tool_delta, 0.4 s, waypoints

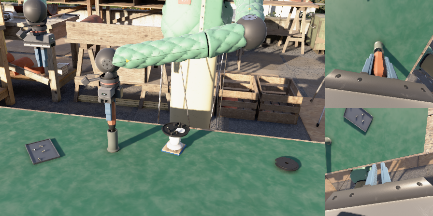R -477 386 1228, 0 100 0, -98 0 19, 12. L -177 518 1038, 0 100 0, 19 0 98, 29. Base. Camera 668, 1 42 91, 100 -3 0

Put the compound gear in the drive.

R500500500 L500500507500500500471 B500500500
